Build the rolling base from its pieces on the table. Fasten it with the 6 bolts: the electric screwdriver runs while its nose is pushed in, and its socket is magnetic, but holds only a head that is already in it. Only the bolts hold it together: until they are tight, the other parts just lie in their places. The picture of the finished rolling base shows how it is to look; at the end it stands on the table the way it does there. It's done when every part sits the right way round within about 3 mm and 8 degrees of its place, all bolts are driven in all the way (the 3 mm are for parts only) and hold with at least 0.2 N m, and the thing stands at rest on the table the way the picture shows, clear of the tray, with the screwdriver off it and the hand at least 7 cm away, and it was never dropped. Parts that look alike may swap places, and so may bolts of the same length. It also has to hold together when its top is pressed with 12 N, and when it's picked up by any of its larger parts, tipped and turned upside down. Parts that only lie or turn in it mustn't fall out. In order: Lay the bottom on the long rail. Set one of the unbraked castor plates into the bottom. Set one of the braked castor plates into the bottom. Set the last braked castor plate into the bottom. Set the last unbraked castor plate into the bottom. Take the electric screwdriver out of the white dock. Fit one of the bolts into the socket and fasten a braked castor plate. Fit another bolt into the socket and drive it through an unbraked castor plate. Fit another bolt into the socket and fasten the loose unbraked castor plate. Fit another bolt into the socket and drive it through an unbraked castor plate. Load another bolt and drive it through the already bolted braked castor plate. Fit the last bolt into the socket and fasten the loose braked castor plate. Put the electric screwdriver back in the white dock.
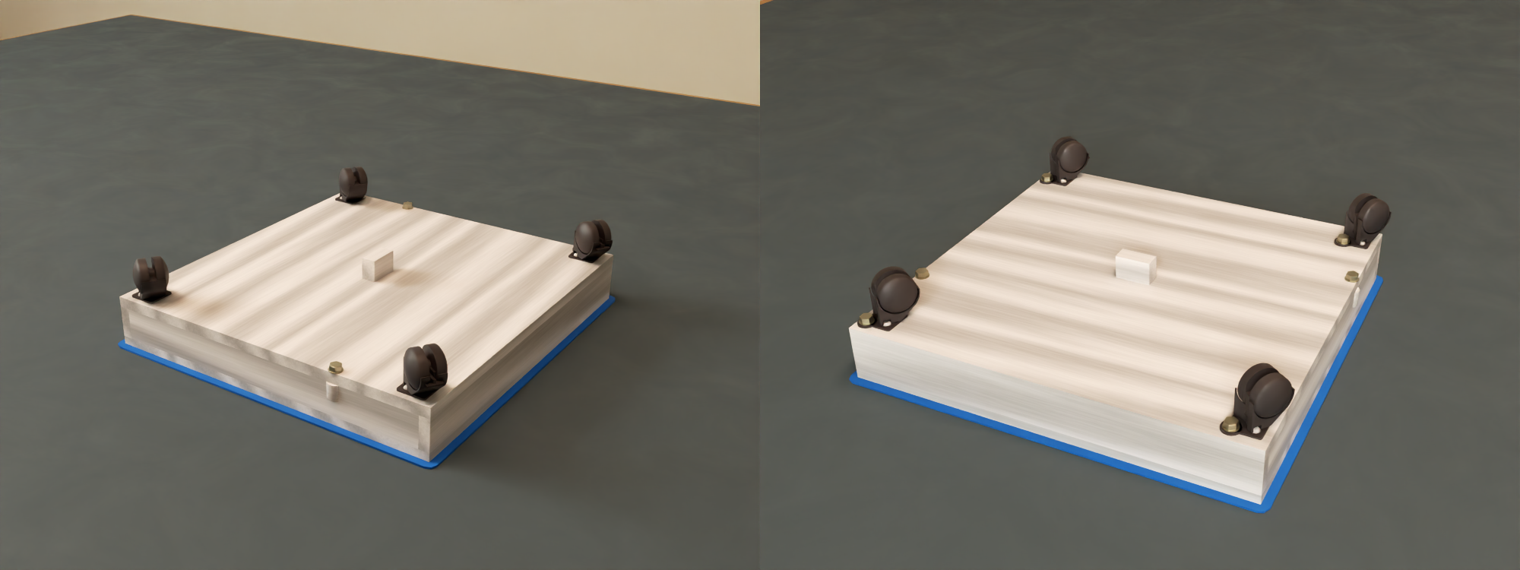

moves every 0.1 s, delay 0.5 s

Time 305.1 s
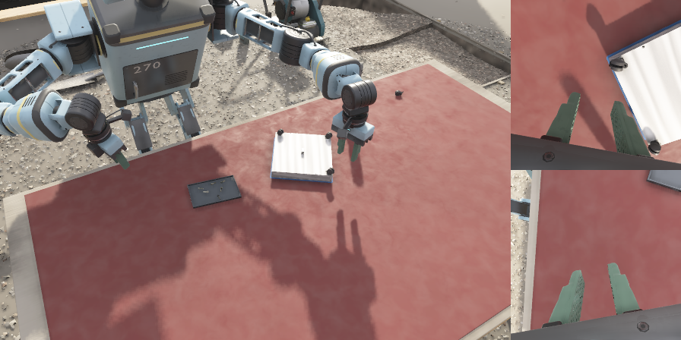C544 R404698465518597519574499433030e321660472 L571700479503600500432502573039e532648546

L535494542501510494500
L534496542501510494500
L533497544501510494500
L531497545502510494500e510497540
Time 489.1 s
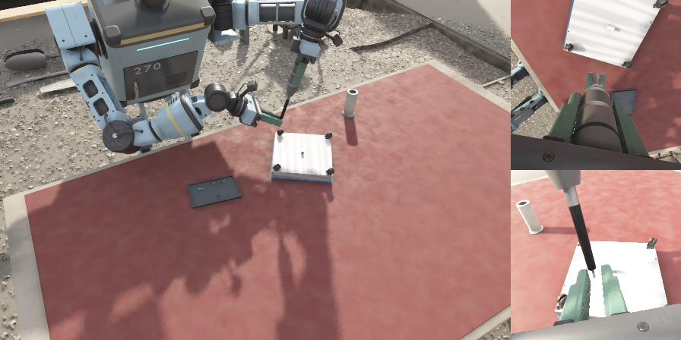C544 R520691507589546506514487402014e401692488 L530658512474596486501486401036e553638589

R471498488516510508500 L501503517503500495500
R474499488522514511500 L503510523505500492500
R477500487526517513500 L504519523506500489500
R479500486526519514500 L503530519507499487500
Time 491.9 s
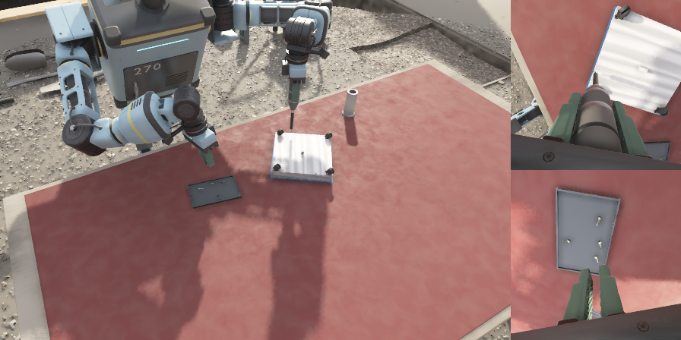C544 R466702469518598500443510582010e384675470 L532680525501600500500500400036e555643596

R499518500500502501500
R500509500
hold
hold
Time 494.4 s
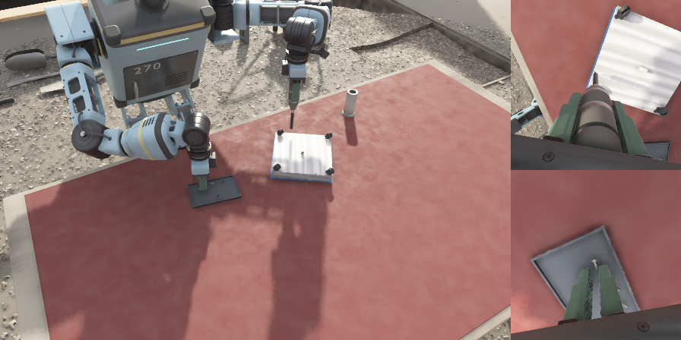C544 R461721464500600500490500600010e386682474 L532680525501600500500500400036e555642596

hold
hold
hold
hold
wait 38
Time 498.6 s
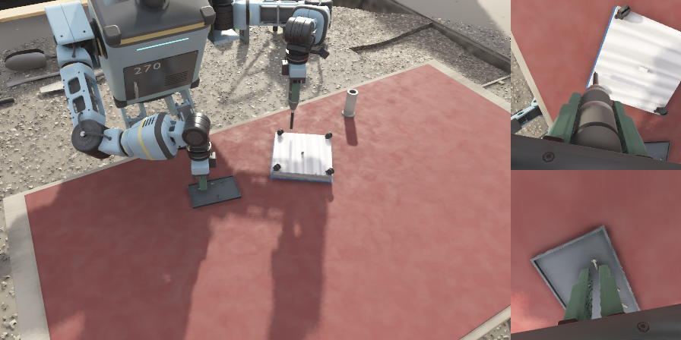C544 R461721464500600500490500600010e386682474 L532680525501600500500500400036e555642596

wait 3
L499500501
L499502501
L499503501
L500504500
L500503500
L500502500
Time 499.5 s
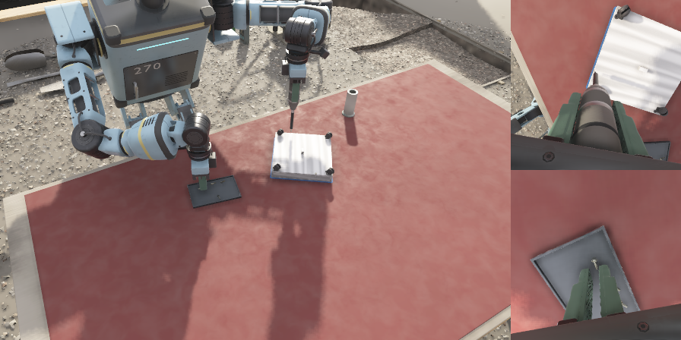C544 R461721464500600500490500600010e386682474 L532680525501600500500500400036e555642596

L500501500
L500502501
hold
hold
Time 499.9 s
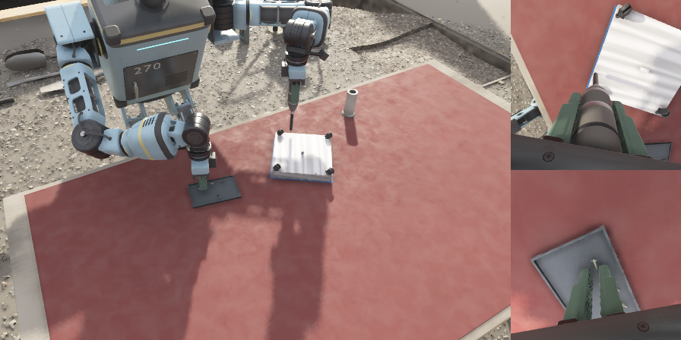C544 R461721464500600500490500600010e386682474 L532682525501600500500500400036e555643596

hold
hold
Le499517494
hold
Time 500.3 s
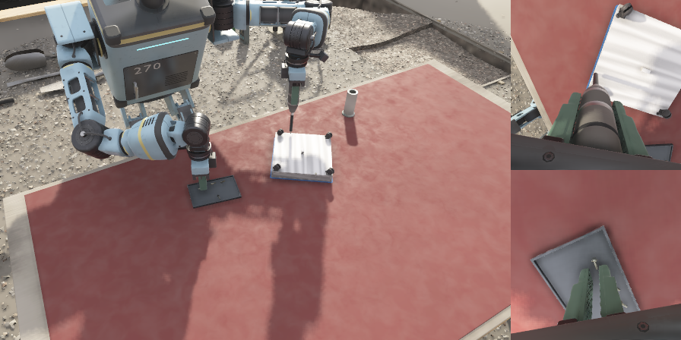C544 R461721464500600500490500600010e386682474 L532683525501600500500500400036e555643596

L500500500
hold
hold
hold
hold
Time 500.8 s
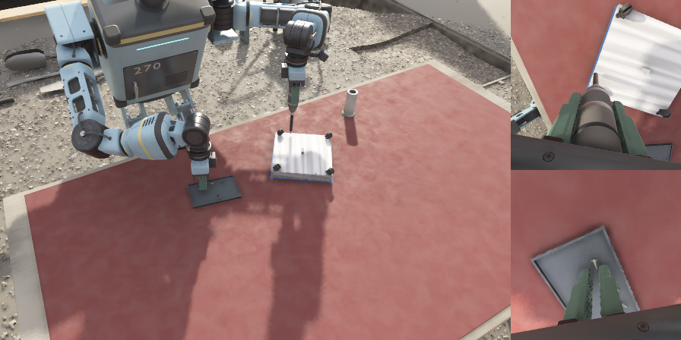C544 R461721464500600499490501600010e386682474 L532683525501600500500500400036e555646596

hold
L500500500
L500502500
L500504500
L500505500
L500505500
L500506500
hold
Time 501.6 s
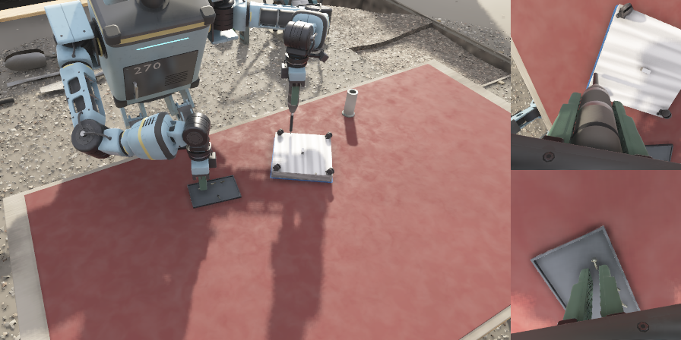C544 R461721464500600500490500600010e386682474 L532683525501600500500500400036e554648595

hold
hold
L500504500
L500505500
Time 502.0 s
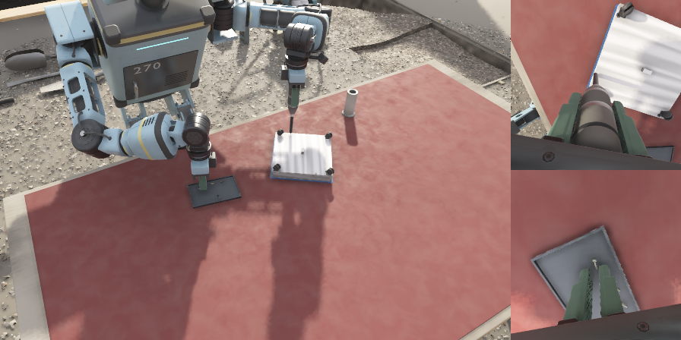C544 R461721464500600499490501600010e386682474 L532685525501600500500500400036e554649596

hold
hold
hold
hold
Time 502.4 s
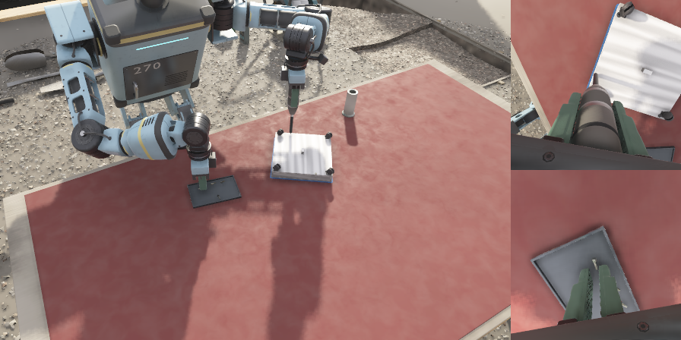C544 R461721464500600499490500600010e386682474 L532685525501600500500500400036e554649596

Le498520496
hold
L501505500
L501504500
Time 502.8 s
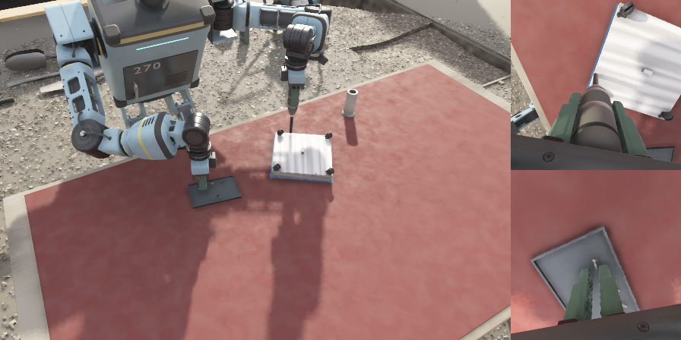C544 R461721464500600500490500600010e386682474 L532685525502600500500500400036e554649596

hold
hold
hold
L500505500
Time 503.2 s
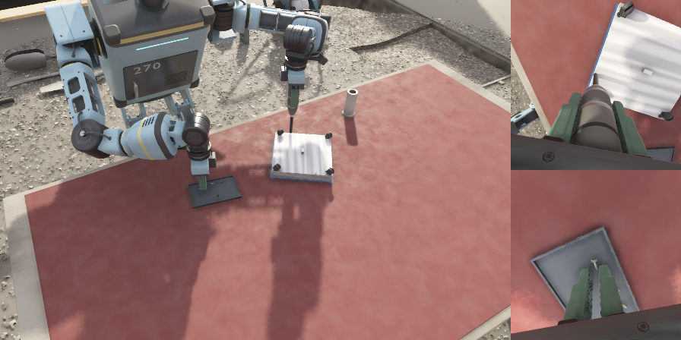C544 R461721464500600500490500600010e386682474 L532686525502600500500500400036e554654594

hold
hold
hold
hold
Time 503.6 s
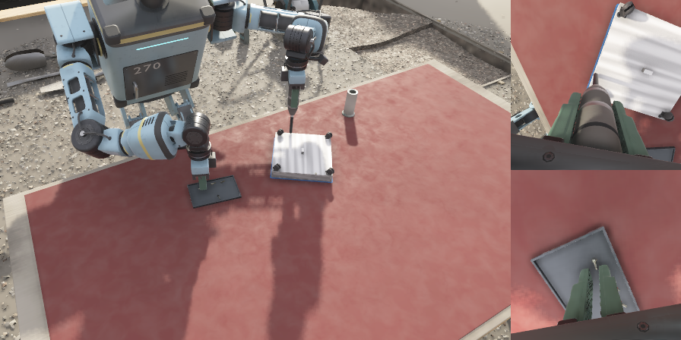C544 R461721464500600499490501600010e386682474 L532686525501600500500500400036e554654595

hold
L500505500
hold
hold
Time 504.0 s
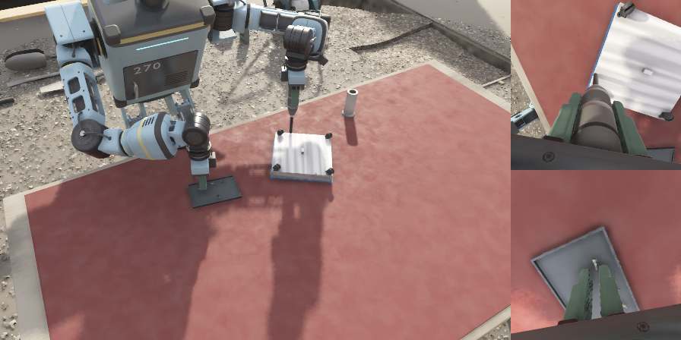C544 R461721464500600499490501600010e386682474 L532686525501600500500500400036e554654595

hold
hold
hold
L501505500
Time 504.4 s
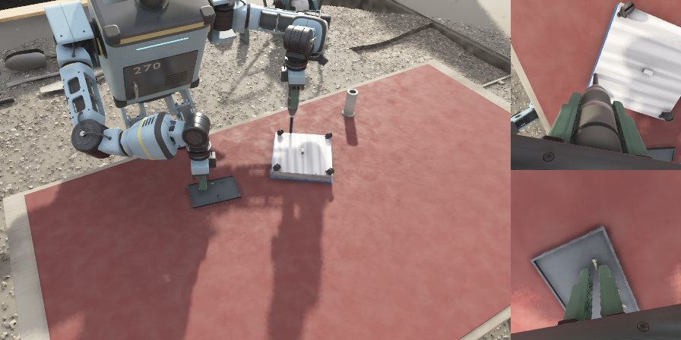C544 R461721464500600499490501600010e386682474 L532686525501600500500500400036e554654595

hold
hold
hold
hold
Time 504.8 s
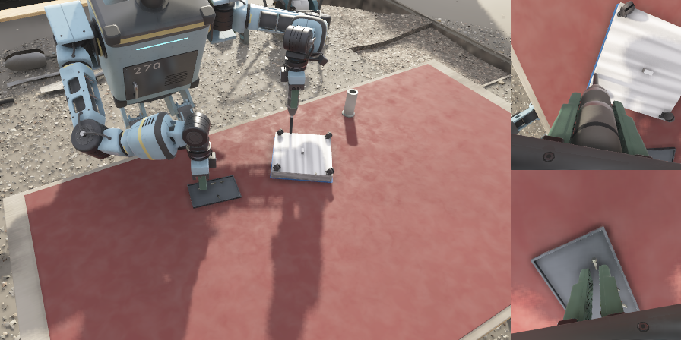C544 R461721464500600499490501600010e386682474 L532686525502600500500500400036e554654595

hold
L500505500
hold
hold
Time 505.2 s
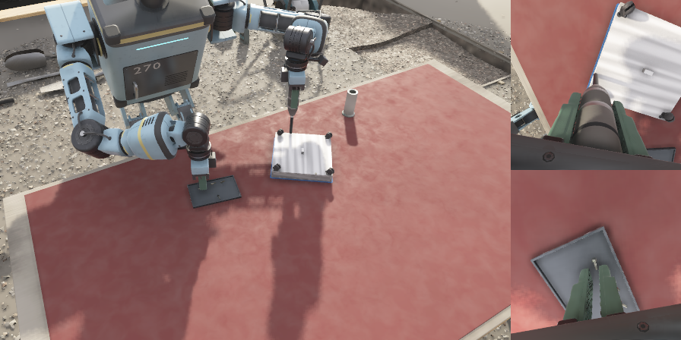C544 R461721464500600499490501600010e386682474 L532686525501600500500500400036e554654595

hold
hold
hold
L500505500
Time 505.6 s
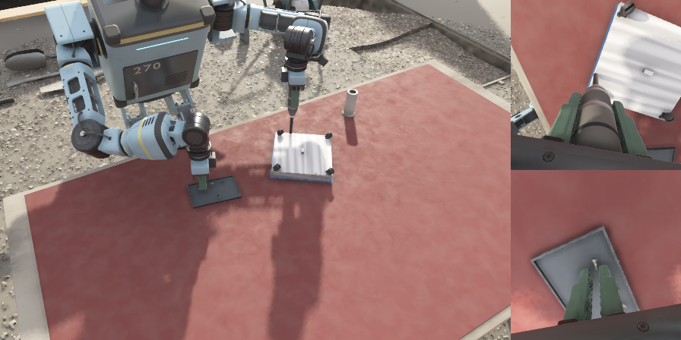C544 R461721464500600499490501600010e386682474 L532686525501600500500500400036e554654595

hold
hold
hold
hold
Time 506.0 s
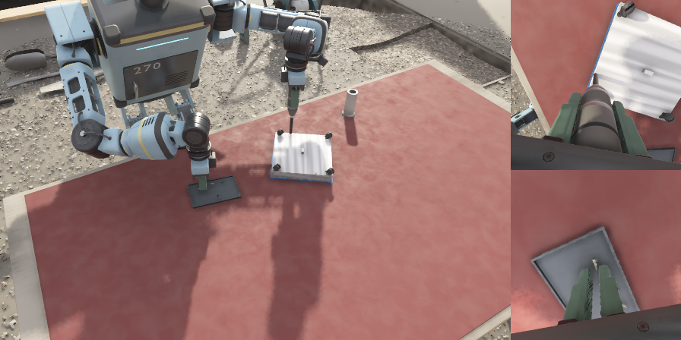C544 R461721464500600499490501600010e386682474 L532686525501600500500500400036e554654595

L501505500
hold
hold
L500505500
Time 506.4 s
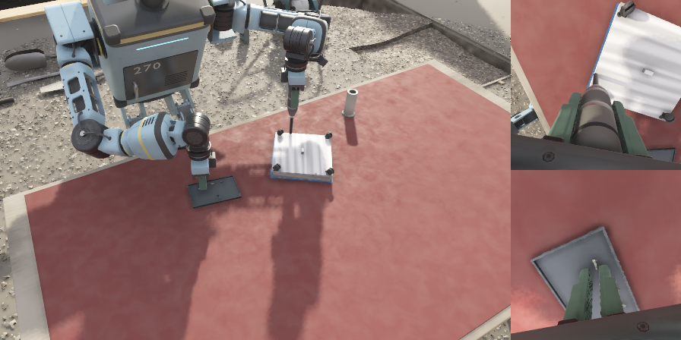C544 R461721464500600499490501600010e386682474 L532686525502600500500500400036e554654595

hold
hold
hold
hold
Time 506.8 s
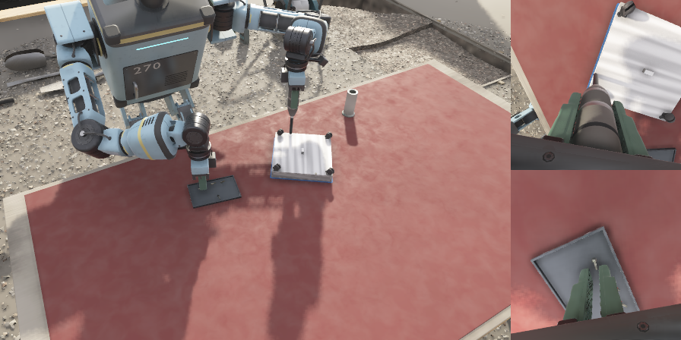C544 R461721464500600499490501600010e386682474 L532687525501600500500500400036e554654595

hold
hold
hold
hold
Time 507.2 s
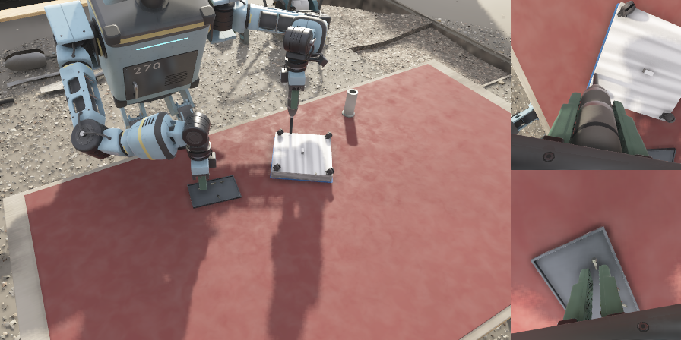C544 R461721464500600499490501600010e386682474 L532687525501600500500500400036e554654595

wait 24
R500501500500499500500
R499502500500498499500
R499504500
R499504500500499500500
R500504500
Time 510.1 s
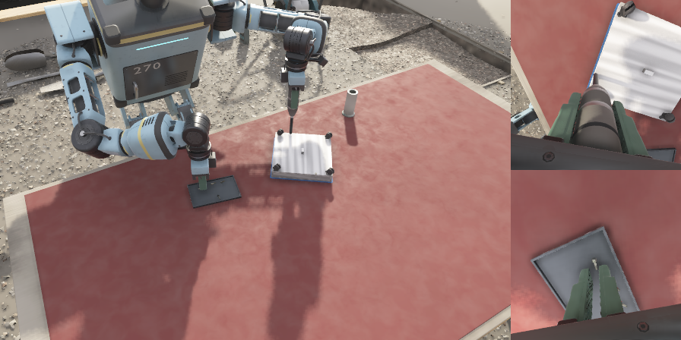C544 R461721464500600499490501600010e386682474 L532687525501600500500500400036e554654595

R500504500
R501504500
R501504500
R500504500
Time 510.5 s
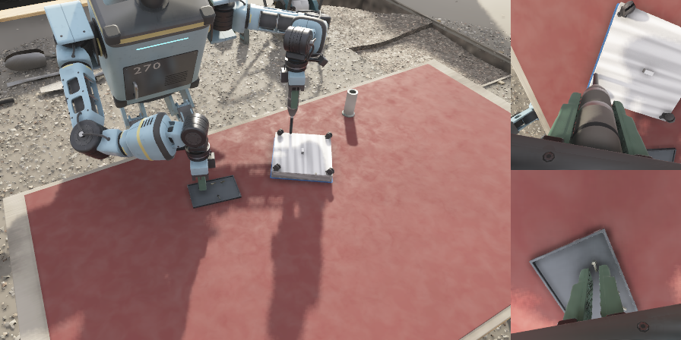C544 R461722465501600499488501599010e385682474 L532687525501600500500500400036e554654595

R500503500
R500504499
R500500500
hold
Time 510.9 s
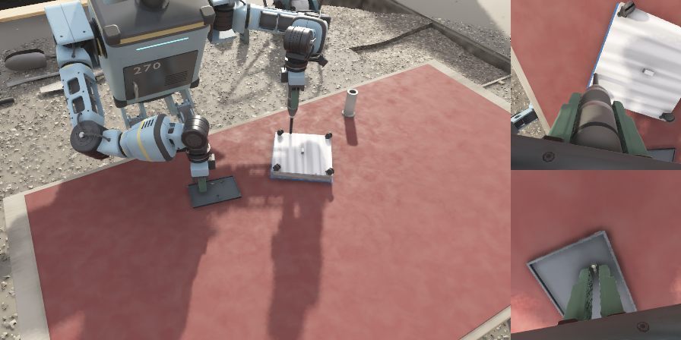C544 R461724465501600499488501599010e385683474 L532687525501600500500500400036e554654595

hold
hold
hold
R501500499500500500490
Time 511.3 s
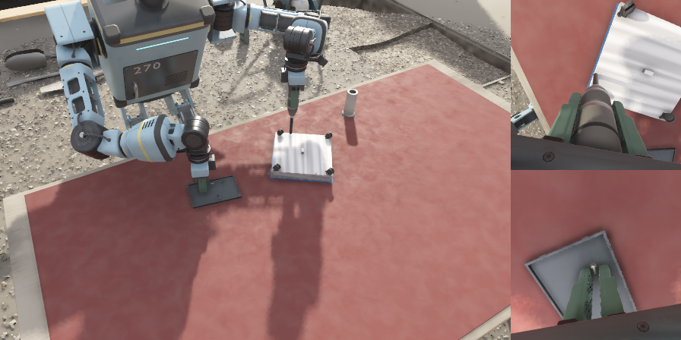C544 R461724465501600499488501599010e385683475 L532687525502600500500500400036e554654595

hold
hold
hold
hold
R500501500
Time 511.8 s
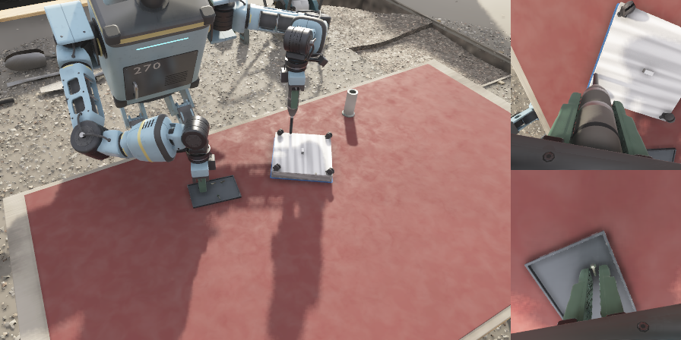C544 R461724465501600499488501599010e385683474 L532687525501600500500500400036e554654595

hold
hold
hold
hold
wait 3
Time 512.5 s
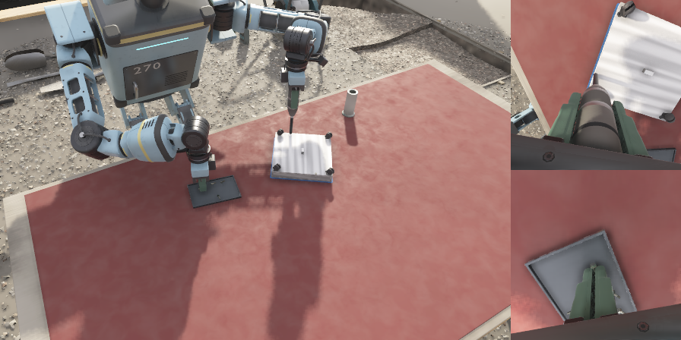C544 R461724465501600499488501599002e385683474 L532687525501600500500500400036e554654595

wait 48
L500503500500497500500
L500502501500494500500
L500500501500495500500
L500498500
L500497500
L500496500
L500493500
L500492500
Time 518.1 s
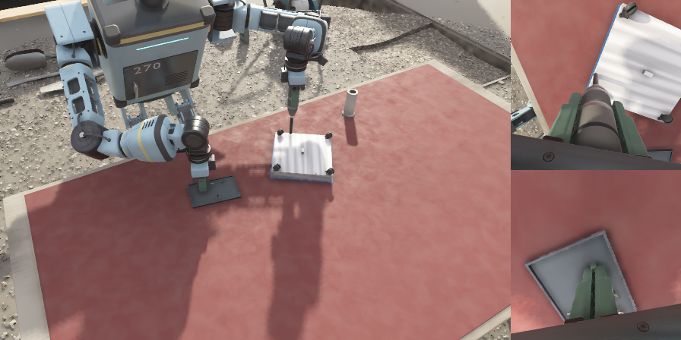C544 R461724465500600499488501599002e385683474 L532686525502600500504500400036e554654595

hold
hold
hold
hold
